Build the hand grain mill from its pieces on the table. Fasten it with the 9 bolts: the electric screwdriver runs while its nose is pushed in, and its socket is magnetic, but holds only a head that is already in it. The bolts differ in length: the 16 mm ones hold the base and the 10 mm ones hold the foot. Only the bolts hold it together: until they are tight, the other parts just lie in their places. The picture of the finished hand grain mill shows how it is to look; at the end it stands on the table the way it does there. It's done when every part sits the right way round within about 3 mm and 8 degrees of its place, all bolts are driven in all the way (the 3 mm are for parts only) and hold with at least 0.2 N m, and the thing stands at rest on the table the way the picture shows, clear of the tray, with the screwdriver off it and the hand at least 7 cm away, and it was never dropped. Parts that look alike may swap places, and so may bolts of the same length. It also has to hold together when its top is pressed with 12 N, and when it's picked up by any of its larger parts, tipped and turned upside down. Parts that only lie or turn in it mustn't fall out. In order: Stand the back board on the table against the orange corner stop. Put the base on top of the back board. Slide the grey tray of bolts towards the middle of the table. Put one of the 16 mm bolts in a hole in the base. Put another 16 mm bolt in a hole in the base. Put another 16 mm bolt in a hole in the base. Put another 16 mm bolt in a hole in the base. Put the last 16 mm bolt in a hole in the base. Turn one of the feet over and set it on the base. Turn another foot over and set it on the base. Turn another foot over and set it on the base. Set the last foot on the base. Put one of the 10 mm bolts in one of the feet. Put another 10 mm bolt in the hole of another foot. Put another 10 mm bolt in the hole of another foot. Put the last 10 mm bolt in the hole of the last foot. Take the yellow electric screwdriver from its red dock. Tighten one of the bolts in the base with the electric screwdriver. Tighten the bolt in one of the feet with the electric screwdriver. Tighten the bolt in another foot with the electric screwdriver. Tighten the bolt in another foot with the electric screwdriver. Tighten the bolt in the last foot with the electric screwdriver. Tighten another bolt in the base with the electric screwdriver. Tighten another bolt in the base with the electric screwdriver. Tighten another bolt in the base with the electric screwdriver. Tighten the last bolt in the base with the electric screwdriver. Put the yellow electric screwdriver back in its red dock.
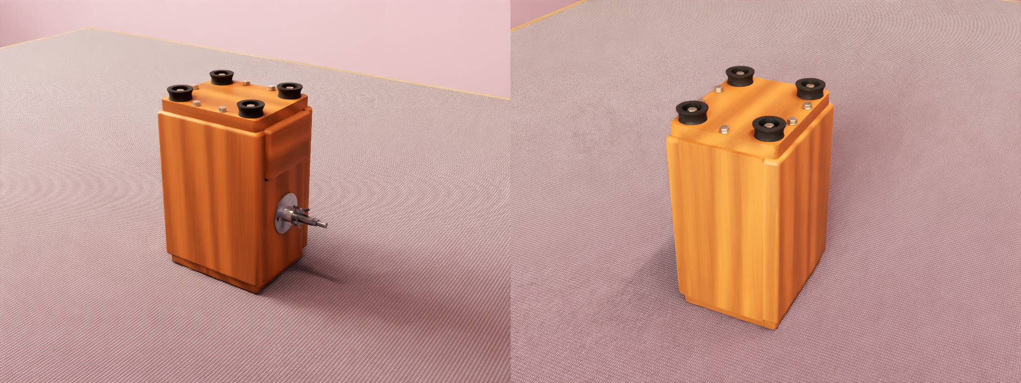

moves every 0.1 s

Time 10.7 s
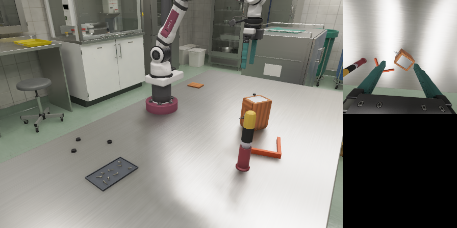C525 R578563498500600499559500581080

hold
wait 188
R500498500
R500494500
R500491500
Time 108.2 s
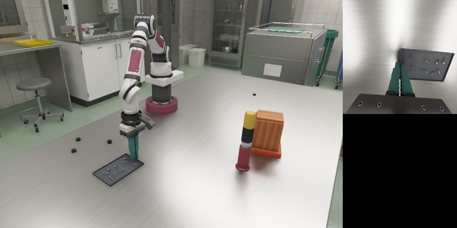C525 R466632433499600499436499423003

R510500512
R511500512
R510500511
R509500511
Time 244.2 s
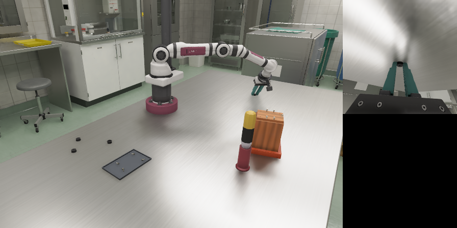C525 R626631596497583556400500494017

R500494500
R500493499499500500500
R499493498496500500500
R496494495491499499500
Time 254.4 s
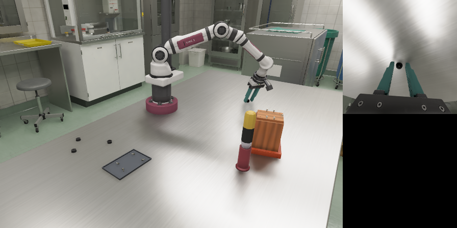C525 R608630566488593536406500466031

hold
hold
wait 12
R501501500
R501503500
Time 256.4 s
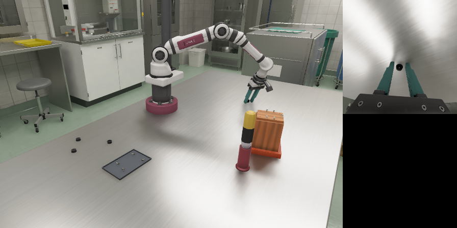C525 R608632566487593535406500466027

hold
hold
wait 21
R500497500
R500494500
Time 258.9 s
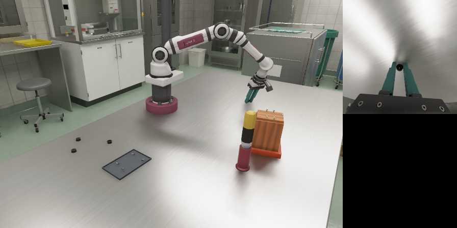C525 R608631566488593535406500466019

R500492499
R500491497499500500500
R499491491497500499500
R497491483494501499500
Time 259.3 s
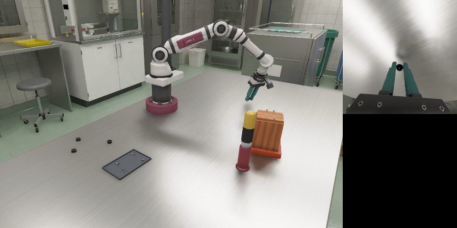C525 R608627564488593534406500466019

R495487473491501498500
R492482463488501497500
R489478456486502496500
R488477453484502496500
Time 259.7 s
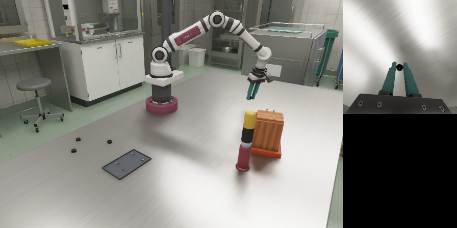C525 R604620549494598519405501469019

R488476452483502496500
R488475452483502497500
R489475450483502497500
R489476449483502497500
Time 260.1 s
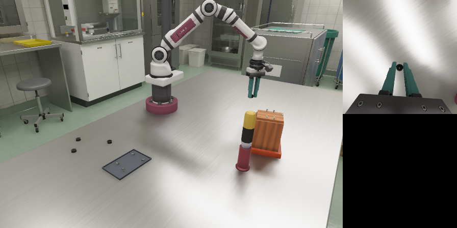C525 R599609528501600495404500472019

R489477449482503497500
R489478449482503497500
R489478449482502497500
R487477448482502497500
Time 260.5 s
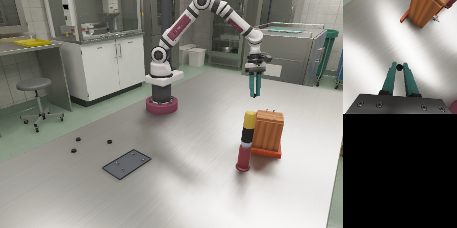C525 R594599506506596471403499475019

R487478448482502497500
R488479448482502497500
R488480448482503497500
R487483447482503497500
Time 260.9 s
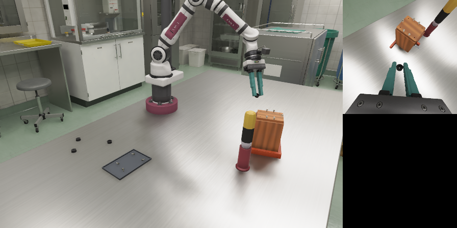C525 R589590484509585449402498479019

R487486446482502497500
R488488445481502497500
R488494446482502498500
R488499449483502498500
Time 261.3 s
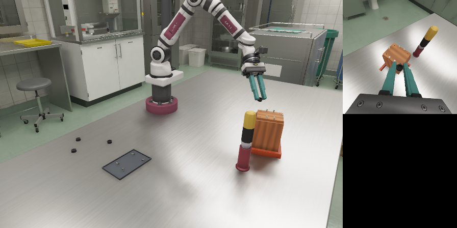C525 R583586460510570429402497482019

R489502457485502498500
R491503467488501498500
R494506478492501499500
R498509488496500499500
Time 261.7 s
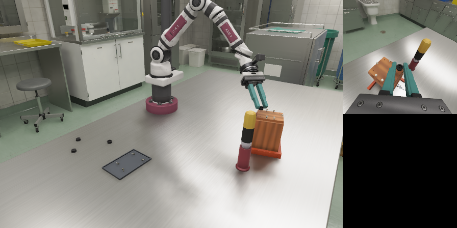C525 R579587446510557418401496485019

R500510495498500500500
R500510499499500500500
R500508500
R500505500
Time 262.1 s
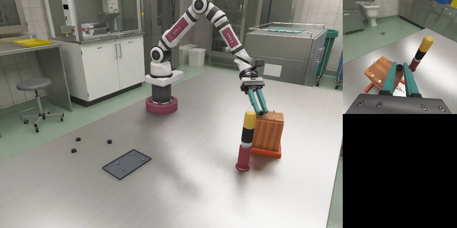C525 R579591445510555417401496485019

hold
R500501500
hold
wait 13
R500502500
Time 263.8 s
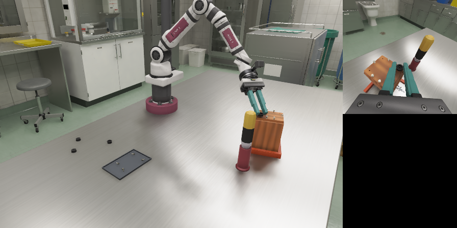C525 R579592445510555417401496485019

R500503500
R501503500
R501502500
R500502500
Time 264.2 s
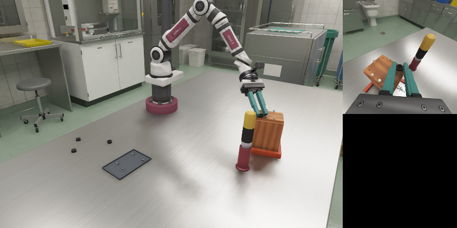C525 R580593445510555417401496485019

hold
hold
R500501500500500500515
R500501500500500500506
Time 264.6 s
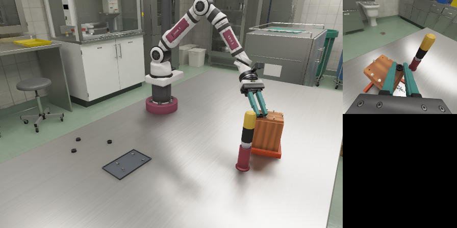C525 R580593445511555417401496485021

hold
hold
hold
hold
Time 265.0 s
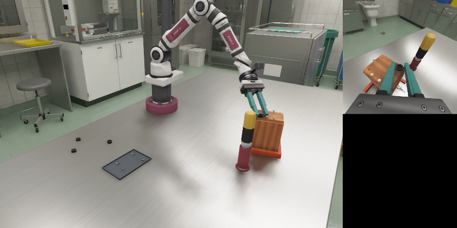C525 R579594445511555417401496485025

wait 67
R500498501
R499495502
R499492503
R498490504501501500500
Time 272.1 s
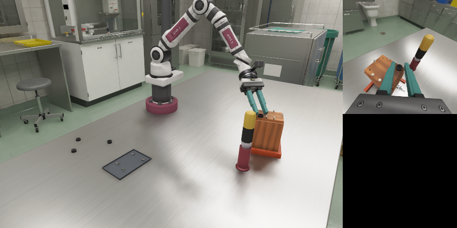C525 R579592445511555417401496485025

R493490504502503500500
R485494501503506501500
R474498499506510501500
R462500499510515500500
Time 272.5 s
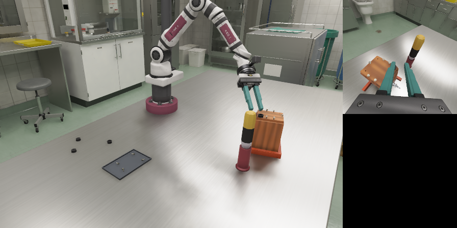C525 R573589446503559420400497494025

R452500499513519499505
R445502499515522499500
R443504499515523498500
R443506501515524497500
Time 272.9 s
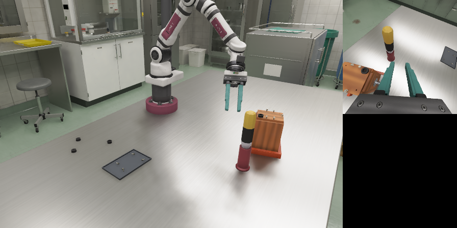C525 R550590446483575435403498523030

R442508502515524495500
R443510502514524494500
R444510502513523494500
R444510501512523493500
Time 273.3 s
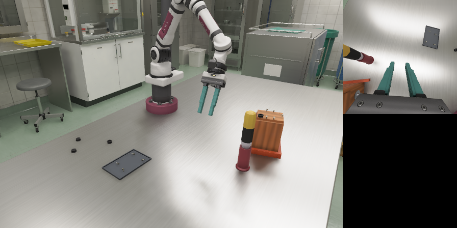C525 R525594447473588460416498554030

R445511500511522492500
R446511500510521491500
R446511501509521491500
R447511501509521491500
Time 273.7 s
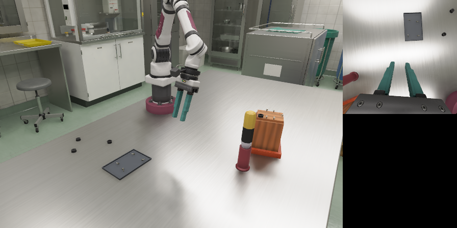C525 R502599448478596483437499577030

R449511501508520490500
R449512501506520490500
R450513499505520489500
R449513499505520489500
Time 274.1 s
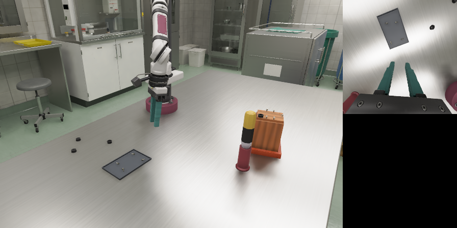C525 R481604448492600498462499592030

R449512498504519489500
R449512498503519489500
R449513499502520488500
R449513499500521488500
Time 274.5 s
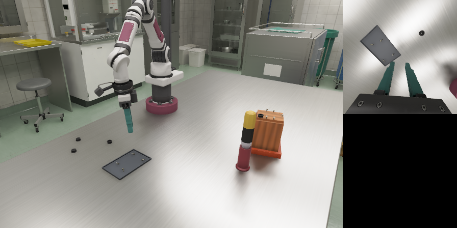C525 R459609448511599503490499599030

R449512498499520488500
R449513497499520488500
R449514498498521488500
R449514499496521488500
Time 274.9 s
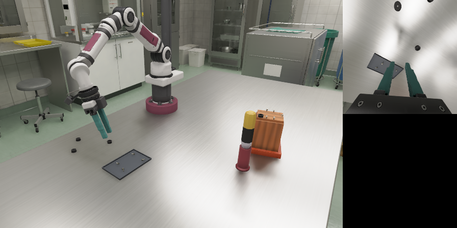C525 R438615447530595495520499598030

R449514500495520488500
R450515500495520488500
R452514501494519490500
R457513502494517492500
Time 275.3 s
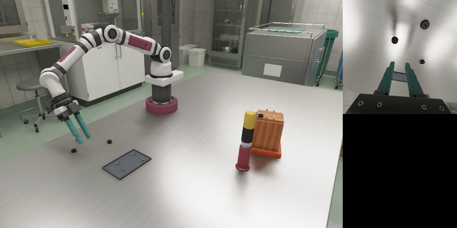C525 R417620447543588478547500588030

R466512502495513494500
R477512501497509496500
R487511500498505498500
R494511500
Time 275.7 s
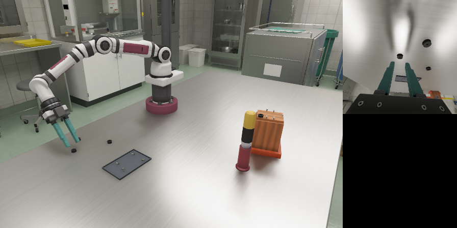C525 R407625448545583467559500581030

R498510501
R499507501500501500500
R499504500
hold
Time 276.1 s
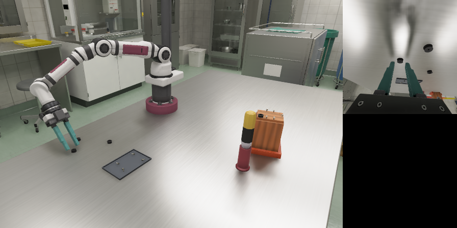C525 R406628448545583467559500580030

hold
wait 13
R500501500
R500502500
R501504500
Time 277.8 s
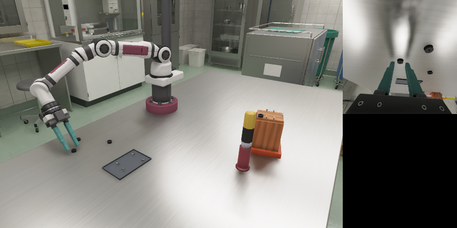C525 R406629448545583467560500580030

R501505500
R500505500
R500504500
R500504500
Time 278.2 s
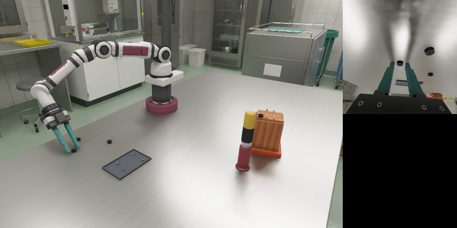C525 R407631448545583467560500580030

hold
R500500500500500501484
R500500500
R500500500500500500500
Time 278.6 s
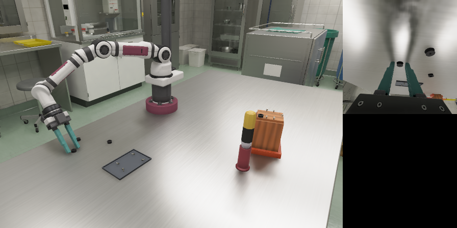C525 R407631448545583467560500580023

hold
hold
hold
R500500500500500500495
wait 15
R500498500
R500496500
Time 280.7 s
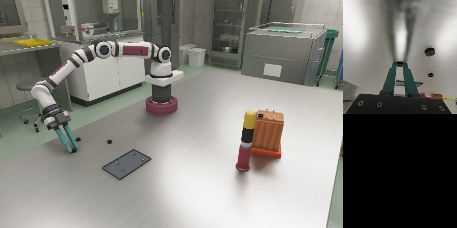C525 R407631448545583467560500580017

R500494500
R500493500501500501500
R500495500504499505500
R500497500507499509500
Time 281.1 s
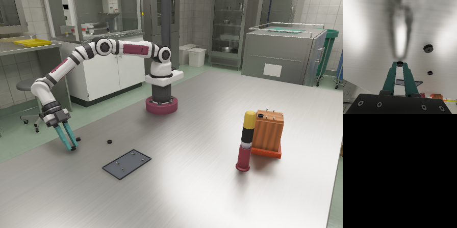C525 R406629448542585469559500581017

R500499500511498515500
R500499500515498521500
R500499500518497526500
R501499500520497528500
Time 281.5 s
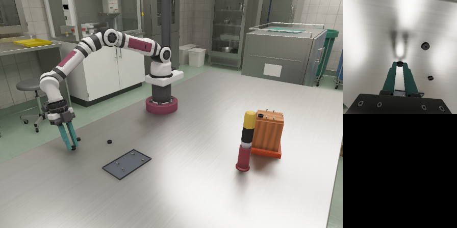C525 R406628448516598489557500582017

R500498500520497529500
R500498500520497529500
R499499500519497530500
R499500500519497530500
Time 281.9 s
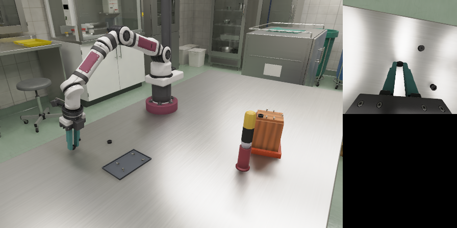C525 R406628448474595517553500585017

R500499500519497530500
R500499500518497531500
R499499500516497530500
R499499500514497527500
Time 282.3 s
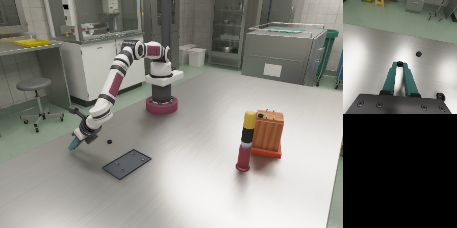C525 R406627448437568536550500587017

R500500500512498521500
R500502500508499515500
R500504501505499509500
R500505501
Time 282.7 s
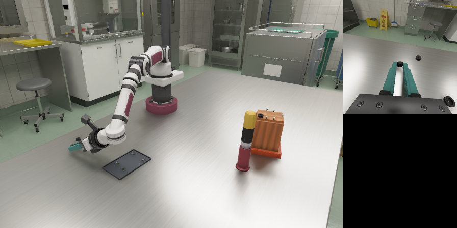C525 R406627448422547542548500588017

R500504501
R500503500
R500502500
R500501500500500501500
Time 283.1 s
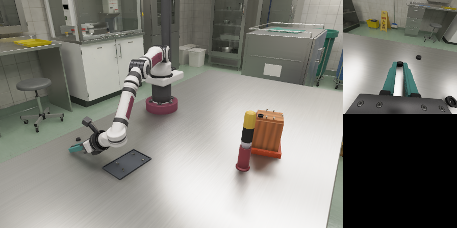C525 R406628448422546542547499588017

hold
hold
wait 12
R500501500
R500503500
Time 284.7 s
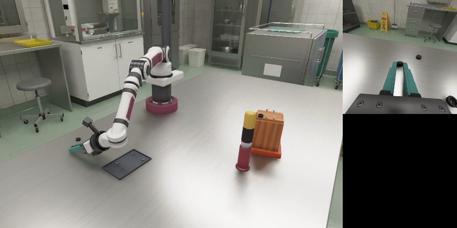C525 R406629448422545542547500588017

R500503500
R500502500
R500502500
R500501500500500500514
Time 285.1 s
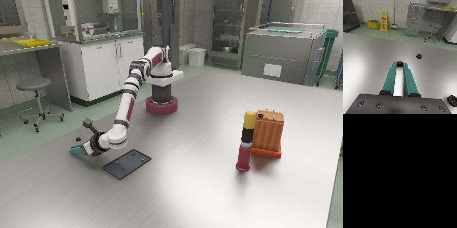C525 R406630448422545542547500588017

R500500500500500500511
hold
hold
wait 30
R500499500
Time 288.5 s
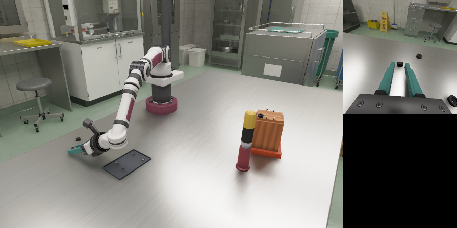C525 R406630448422545542547500588028

R500497500
R500495500499500498500
R500495500498500496500
R500497500496500492500
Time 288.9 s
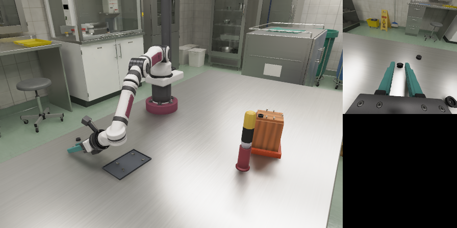C525 R406628448423548542547500588028

R499499501493500487503
R499499501489501480500
R499499501486501474500
R498499502484500470500
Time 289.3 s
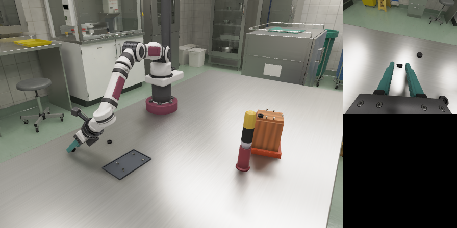C525 R405628449440573533548500588031

R498499502484500469500
R498499501484501468500
R498500500483501468500
R499500500483500469500
